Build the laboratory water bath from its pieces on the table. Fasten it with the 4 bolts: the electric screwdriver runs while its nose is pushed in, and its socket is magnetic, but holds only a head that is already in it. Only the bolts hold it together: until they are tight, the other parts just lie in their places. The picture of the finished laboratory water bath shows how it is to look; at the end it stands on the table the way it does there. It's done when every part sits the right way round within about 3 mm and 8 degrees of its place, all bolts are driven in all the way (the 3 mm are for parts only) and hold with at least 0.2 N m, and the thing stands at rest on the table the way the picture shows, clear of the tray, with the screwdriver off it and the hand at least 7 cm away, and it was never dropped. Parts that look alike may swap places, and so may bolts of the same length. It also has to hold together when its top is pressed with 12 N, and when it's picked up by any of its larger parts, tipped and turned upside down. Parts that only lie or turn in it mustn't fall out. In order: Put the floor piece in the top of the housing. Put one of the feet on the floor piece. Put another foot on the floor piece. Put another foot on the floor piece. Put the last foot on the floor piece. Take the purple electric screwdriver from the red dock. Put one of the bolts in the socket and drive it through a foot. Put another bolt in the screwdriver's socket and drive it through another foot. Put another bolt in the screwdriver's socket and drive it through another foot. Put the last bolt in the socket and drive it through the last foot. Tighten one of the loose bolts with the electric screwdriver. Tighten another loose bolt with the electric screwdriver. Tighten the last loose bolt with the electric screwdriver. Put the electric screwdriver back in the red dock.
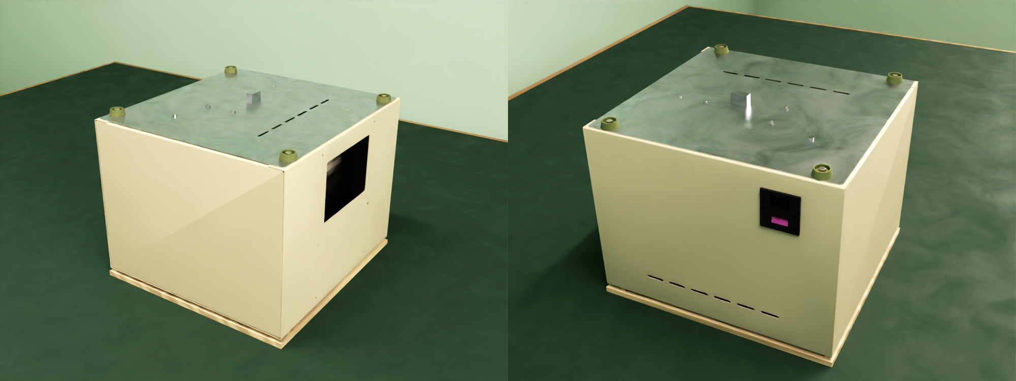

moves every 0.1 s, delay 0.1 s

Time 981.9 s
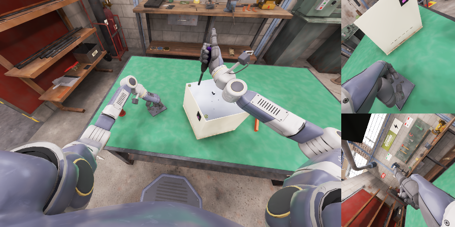C554 R526554371413483547549486586000t565595580i522535563m506531558r489528552l472541570e613579274 L476648362501600491401500485007t518469606i518437608m506457574r490460566l479461560e423610295

L504508500501494499500
L503507500501496500500
L502506499500498500500
hold
hold
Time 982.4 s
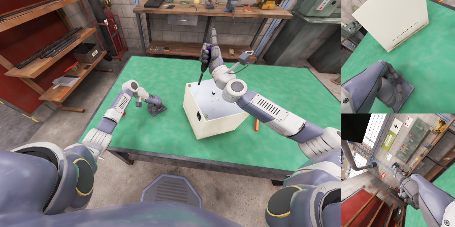C554 R526554371413483547549486586000t565595580i522535563m506531558r489528552l472541570e613579274 L478652362503600491403500477007t518469606i518437608m506457574r490460566l479461560e424612293

hold
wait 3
L499500499
L499502500
L500503500
L500503499
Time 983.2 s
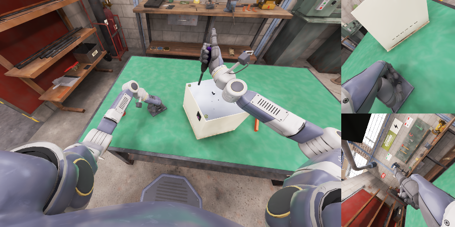C554 R526554371413483547549486586000t565595580i522535563m506531558r489528552l472541570e613579274 L478653362503600491403501477007t518469606i518437608m506457574r490460566l479461560e424612293

L500504499
L500504499
L500504499
L500500499
Lt500500501i499499501
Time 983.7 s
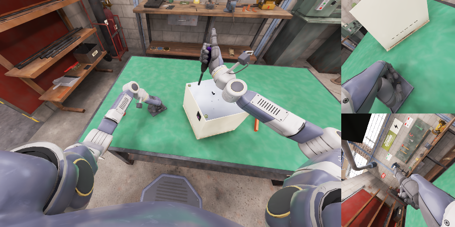C554 R526554371413483547549486586000t565595580i522535563m506531558r489528552l472541570e613579274 L478654363503600491403501477007t518469606i518438607m506457574r490460566l479461560e424613293

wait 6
Li499498500
hold
hold
Lt499501501
L500500499
Li500500501
Li500501500
Lt500501500
Li500501500
Li500501500
hold
hold
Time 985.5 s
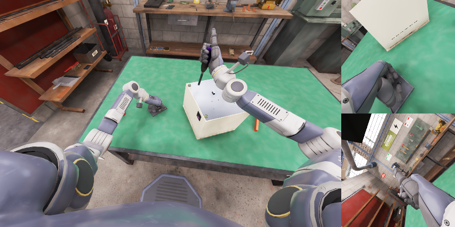C554 R526554371413483547549486586000t565595580i522535563m506531558r489528552l472541570e613579274 L478654363503600491403501477008t517469606i518437608m506457574r490460566l479461560e424613293

hold
hold
hold
hold
hold
Lt500500501
hold
hold
hold
Li500501500
hold
hold
hold
hold
Lt500501500
hold
hold
hold
Lt500501501i500500501
Li500499501
hold
hold
hold
hold
Li499499500
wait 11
Li499499500
hold
hold
hold
hold
hold
hold
hold
hold
hold
Li500501500
hold
Lt500498500
L499501499t500497499i500502499m500500499l500500499
Lt501495498i501505498m500500497r500500497l500500497
L500501499t501495498l501500497
Lm500500497r500500497
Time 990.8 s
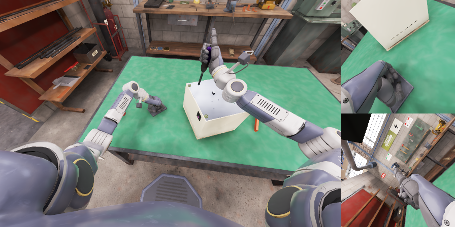C554 R526554371413483547549486586000t565595580i522535563m506531558r489528552l472541570e613579274 L478654363503600491403500477004t518467605i518439607m506457573r490460565l479461558e424613293

Lt500497499i500502499m500500497r500500497l501499498
L500500499i500502500m500500497l501500498
L500501499t500498500i500502500m500500497r500500497l500500498
Lm500500497r500499497l500500498
Lt500498500i500502500m500500497l500500498
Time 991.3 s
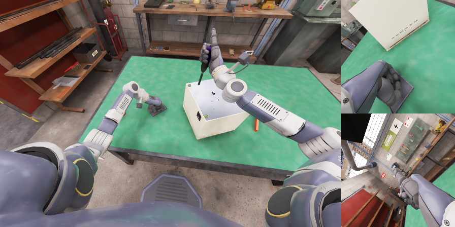C554 R526554371413483547549486586000t565595580i522535563m506531558r489528552l472541570e613579274 L478655363503600491403501477000t518462604i519443605m506457568r490460561l479461555e424613293

Li500502500m500500497r500499497l500499498
Lt500498500m500500497l500499498
Lt500498500i500502500m500499498r500499498
Ll500499499
Lt500498500m500499499r500499499
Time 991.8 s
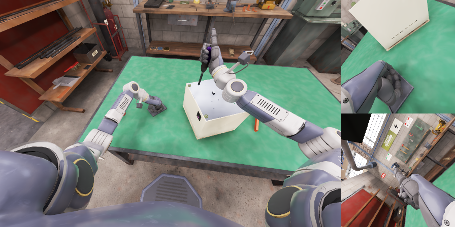C554 R526554371413483547549486586000t565595580i522535563m506531558r489528552l472541570e613579274 L478655363503600491403501477000t518460604i519445605m507456564r490459557l479459552e424613293

Li500502500r500499499
hold
hold
Lt500497499i501503500
Le522511496
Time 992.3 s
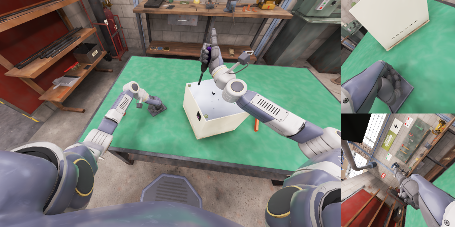C554 R526554371413483547549486586000t565595580i522535563m506531558r489528552l472541570e613579274 L478655363503600491403501477000t518460604i519445606m507455563r490457556l478459551e424613293

hold
L500501497t500497499i500503499
L499500498
L499498498
L499496499
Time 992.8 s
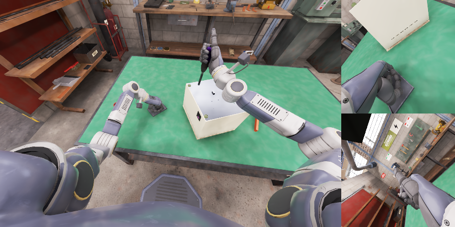C554 R526554371413483547549486586000t565595580i522535563m506531558r489528552l472541570e613579274 L478655363503600491403501477000t518459605i519446607m507455563r490457556l478459551e430616291

L500495499t500496499i500504498
L500493499
L499493499i501504498
hold
L500498499i501505497
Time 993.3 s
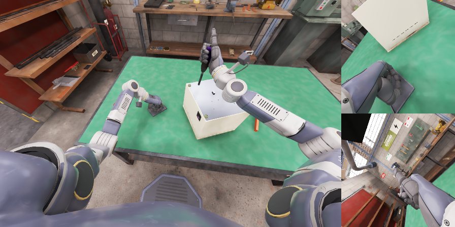C554 R526554371413483547549486586000t565595580i522535563m506531558r489528552l472541570e613579274 L478652362503600491403500477000t518459605i519446607m507455563r490457556l478459551e429615292

hold
Lt501496498
hold
Li501504498
L500498499t501497499
